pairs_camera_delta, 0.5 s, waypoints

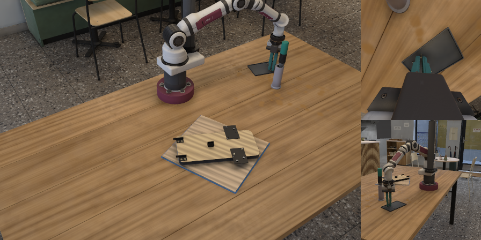R 453 -261 1875, -3 80 60, -90 -28 33, 6. Camera 1045, 0 -76 -65

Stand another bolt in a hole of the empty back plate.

position x=-1 y=-16 z=-18 grip=-6
